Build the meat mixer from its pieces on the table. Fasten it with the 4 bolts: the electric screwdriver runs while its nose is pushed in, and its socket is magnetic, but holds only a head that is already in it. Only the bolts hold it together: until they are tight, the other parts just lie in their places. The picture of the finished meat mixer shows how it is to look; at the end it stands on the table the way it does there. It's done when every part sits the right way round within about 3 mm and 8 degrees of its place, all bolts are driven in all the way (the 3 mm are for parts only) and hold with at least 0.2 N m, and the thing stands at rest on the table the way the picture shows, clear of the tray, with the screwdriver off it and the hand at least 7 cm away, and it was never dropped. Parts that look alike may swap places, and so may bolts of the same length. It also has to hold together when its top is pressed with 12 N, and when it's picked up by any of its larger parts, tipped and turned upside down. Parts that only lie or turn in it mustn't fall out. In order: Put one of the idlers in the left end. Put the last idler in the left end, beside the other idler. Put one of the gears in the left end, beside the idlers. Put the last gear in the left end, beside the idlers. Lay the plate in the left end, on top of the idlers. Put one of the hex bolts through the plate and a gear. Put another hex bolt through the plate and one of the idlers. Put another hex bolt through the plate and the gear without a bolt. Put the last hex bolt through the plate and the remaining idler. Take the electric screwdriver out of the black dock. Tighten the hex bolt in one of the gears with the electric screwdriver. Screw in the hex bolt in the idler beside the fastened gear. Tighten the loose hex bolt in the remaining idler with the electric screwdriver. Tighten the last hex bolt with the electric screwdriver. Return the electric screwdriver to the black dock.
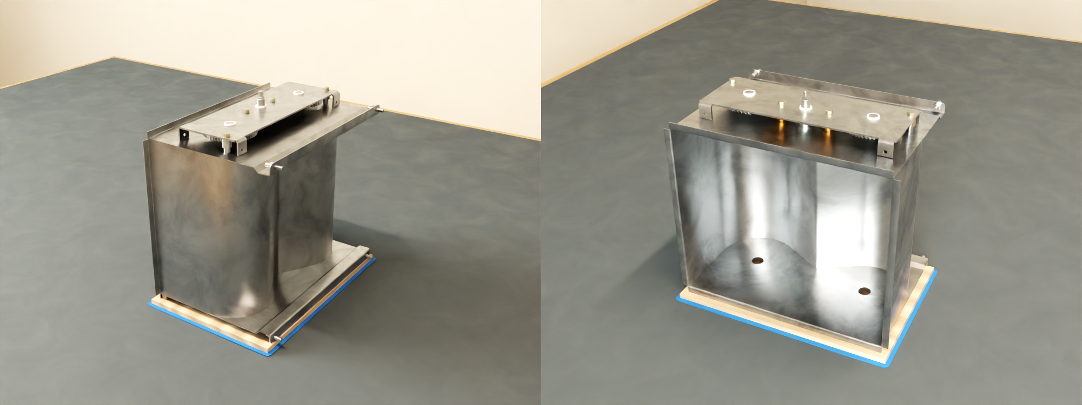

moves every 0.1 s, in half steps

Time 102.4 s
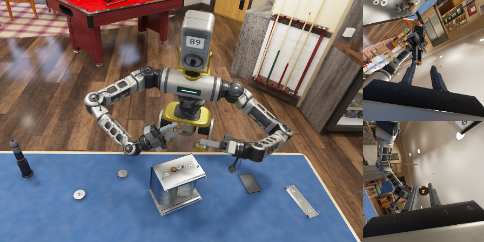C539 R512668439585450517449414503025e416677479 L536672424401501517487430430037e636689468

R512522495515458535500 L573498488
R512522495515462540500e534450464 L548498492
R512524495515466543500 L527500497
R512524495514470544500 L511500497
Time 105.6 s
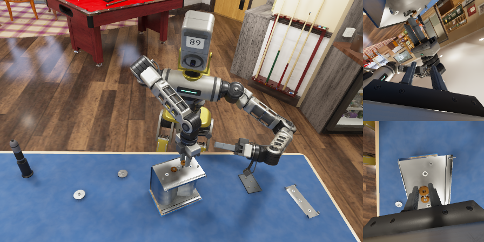C539 R522704423501600499556499417025e471623469 L548672422402501517487430430037e640687472

hold
hold
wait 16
R499504502496502507500
R501510503490502518500e522498501
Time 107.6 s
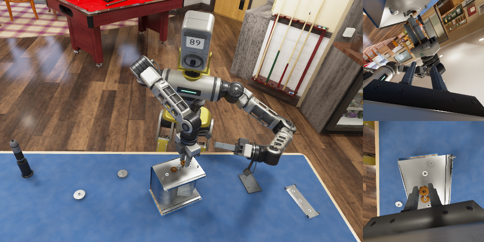C539 R521704423499600499556499417025e472623469 L548672422402501517487430430037e640687472

R503514504486500522500e528502499
R504512502488500518500
R502508501493500512500e517504498
R500506500
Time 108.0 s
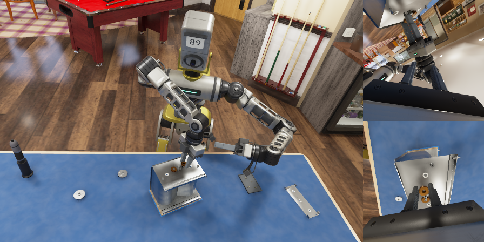C539 R522706424486599491556500417025e477623469 L548671422402501517487430430037e640686472

Re491510491
R500504500
R497504501e489512492
hold
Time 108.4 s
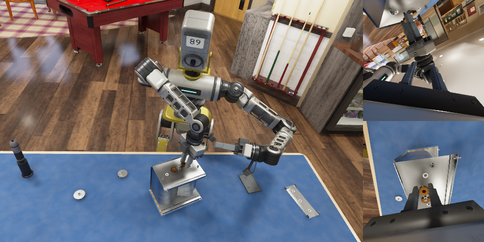C539 R522706423485598490556500417025e476625468 L548672422402501517487430430037e640686472

R496504500e488510493
hold
R496506498
hold
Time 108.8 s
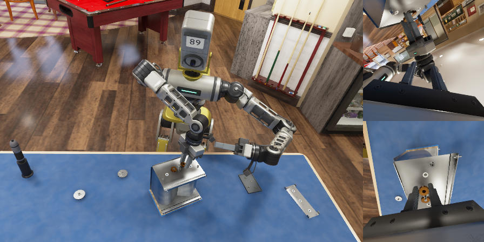C539 R521707423486598490556500417025e474626467 L548672422402501517487430430037e640686472

hold
R499498497501500498500
R499500497504500493500
R498500499507500488500
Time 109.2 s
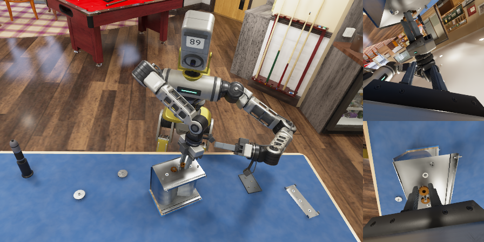C539 R521707423488599492556500417025e473627466 L548671422402501517487430430037e640686472

R500500500508500486500
R500500500508500486500
R500500500507500488500
R500500500506500489500
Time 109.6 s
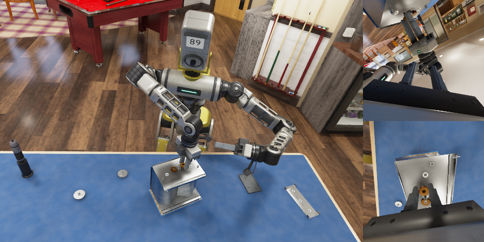C539 R521707423498600498556499417025e468629465 L548672422402501517487430430037e640686472

hold
R502502501501500498500
hold
R500500500
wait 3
R500500500
hold
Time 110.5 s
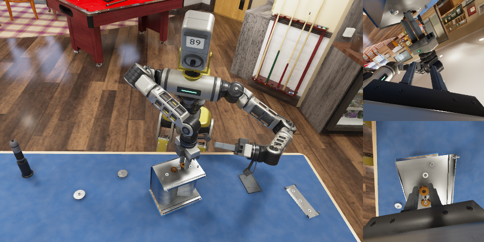C539 R521707423500600499556499417025e467629465 L548672422402501517487430430037e640686472

R500502500501500498500
R499504502
R500504500502500496500
R500504500502502496500
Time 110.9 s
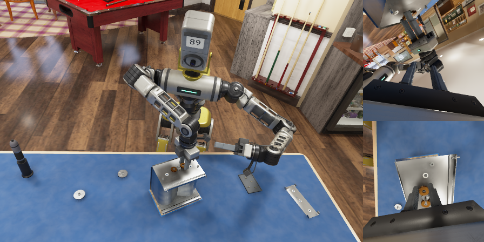C539 R521708423502600500556499417025e466630465 L548672422402501517487430430037e640686472

R500502500504504497500
R500502500504502497500
hold
R499502502501498498500
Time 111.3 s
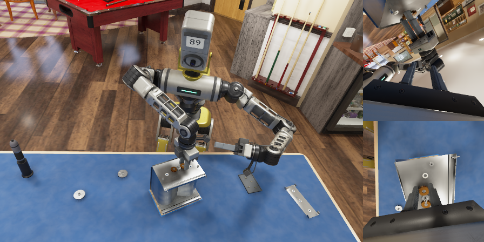C539 R521708423504600502555500416025e465631464 L548672422402501517487430430037e640686472

R499500502498496499500
R499500502500494500500
R500502500
hold
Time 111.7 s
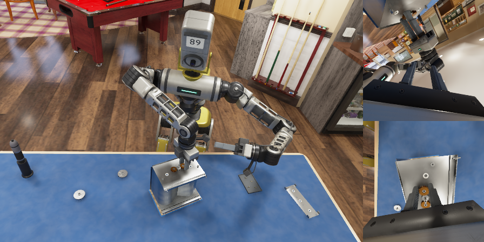C539 R521709423504600502557499418025e465631464 L548672422402501517487430430037e640686472

R500502500500502500500
R500502500
R500502500498502504500
R500504500497502505500
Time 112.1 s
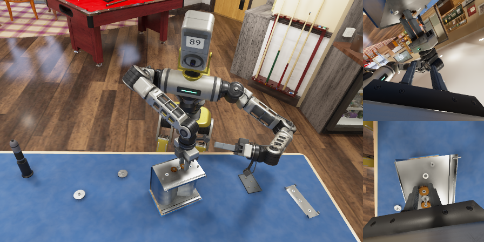C539 R521709423502600501556499417025e465631464 L548672422402501517487430430037e640686472

R500504500497502505500
R500504500498500504500
hold
hold
hold
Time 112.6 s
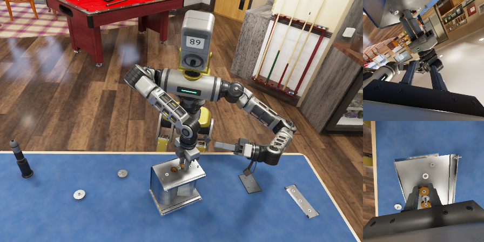C539 R521709423500600500556500417025e467630464 L548672422402501517487430430037e640686472

R500504500500500500515
R500504500500500500508
hold
hold
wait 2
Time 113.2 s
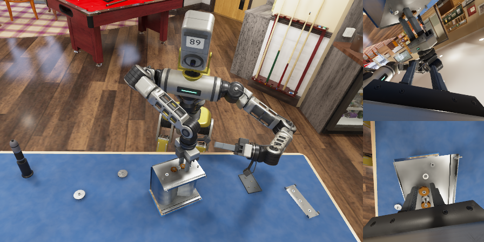C539 R521710423500600500556500417033e467631464 L548672422402501517487430430037e640686472

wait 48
R500498500
R500492500
R494480499
R483468498500498500500
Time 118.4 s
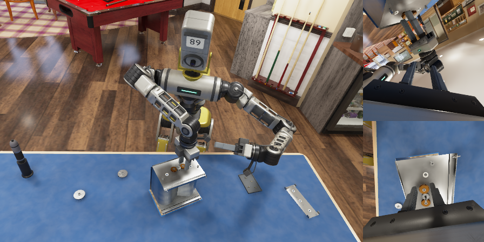C539 R521707423500600500556500417033e466630465 L548672422402501517487430430037e640686472

R465460497500496500497
R445458493500492500507
R426468489500488500497
R411484488500486500500
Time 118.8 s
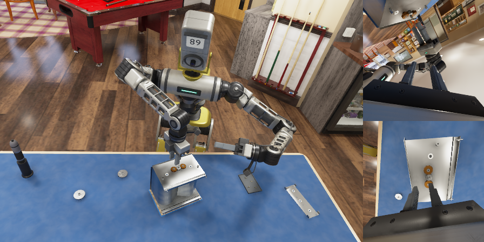C539 R508699421500600499561499421027e457627468 L548672422402501517487430430037e640686472

R402498487500484500497
R400510486500484500500
R400520486502484501500
R401526485502484501500
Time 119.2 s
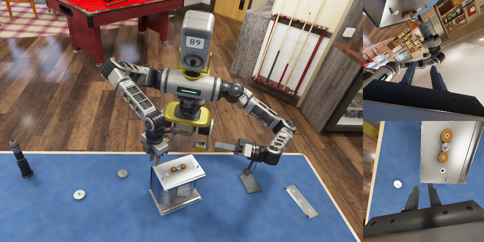C539 R487702418501600500570499429024e442629471 L548672422402501517487430430037e640686472

R403530486500484500500
R406536485500482500500
R407540486499482502503
R410544485499484502500
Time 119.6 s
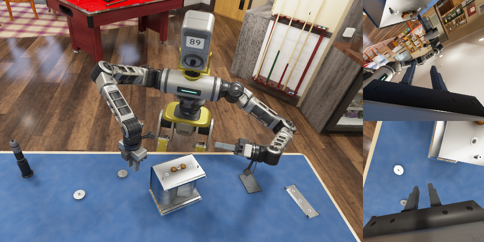C539 R466710415501600500579499439027e430636474 L548672422402501517487430430037e640686472

R412546486500484500500e456544510
R414552487500484500495
R418558487500484500500
R423564487499484502500
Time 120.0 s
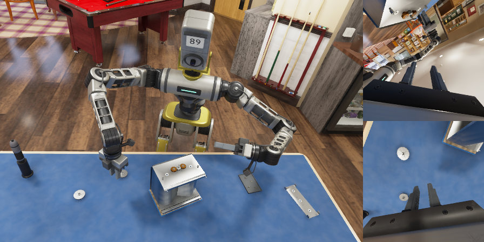C539 R448721412501600500586499449022e422645476 L548672422402501517487430430037e640686472

R431570489499484502500
R437578490500486500500e482560499
R448580492500488500500
R462576495500492500500
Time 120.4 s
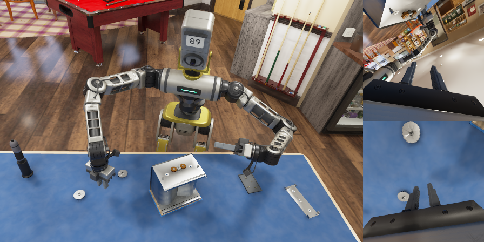C539 R436738410501600500590499457022e419656476 L548672422402501517487430430037e640686472

R477562496
R488544498
R494524499
R498508499
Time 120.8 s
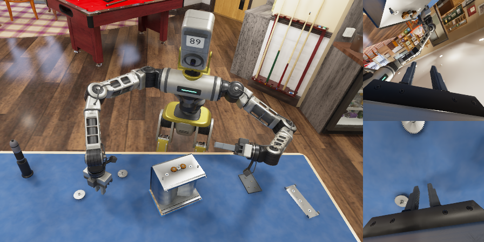C539 R433746410501600500591499458022e420662475 L548672422402501517487430430037e640686472

R500502500
hold
R500500500500498500500
hold
R500500500
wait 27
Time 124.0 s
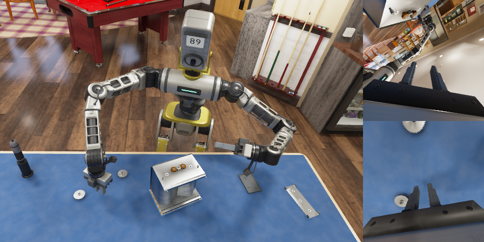C539 R433746410501600500591499459022e420662475 L548672422402501517487430430037e640686472

R491500500
R478500499
R458502498
R446502495
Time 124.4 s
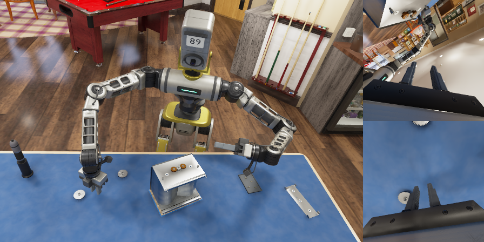C539 R427746410501600500591499459022e419663476 L548672422402501517487430430037e640686472

R437502495
R434502496
R440504497
R451506498
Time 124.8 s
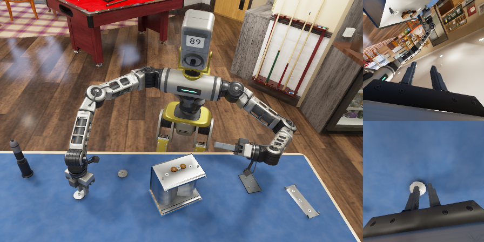C539 R414747409501600500591499459022e418666476 L548672422402501517487430430037e640686472

R467512498
R479516497
R489514499499500502500
R494508499
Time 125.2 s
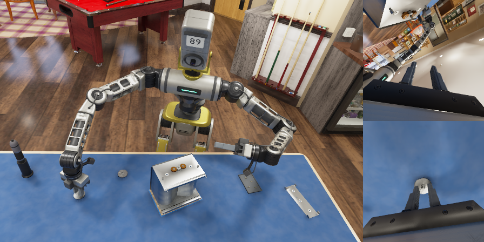C539 R410750409500600500591499459022e419669476 L548672422402501517487430430037e640686472

R497504501
R500502500
R500502500500500500478
R500500500
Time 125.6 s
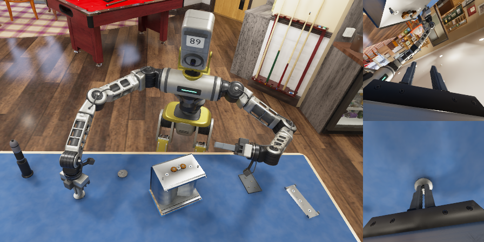C539 R410750409500600500591500459007e419670476 L548672422402501517487430430037e640686472

hold
hold
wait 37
R504494502 L497498501498500499507
R510486503499498497500 L490492501496500500500
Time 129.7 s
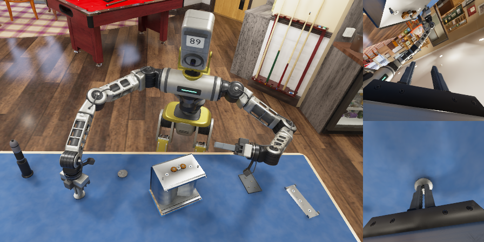C539 R410750409500600500591500459007e419669476 L548671422402501517487430430044e640686472

R522470505496494491500 L477488504487500502517
R540452510493488483500 L463486505477500504500
R558440516489482474500 L449490506467500507500
R574434518485476465500 L434496507457498508500
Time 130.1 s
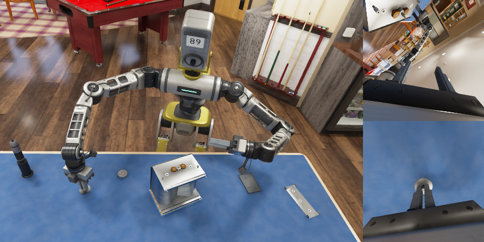C539 R418741411512599495593487467007e413664482 L540669423402501517489419442061e637688469

R582432520482472458500 L428504511451498510500
R588430523480472457500 L428508511449498511500
R591432525478472456500 L433510509452498508504
R592432523476472457500 L439510508459498507500
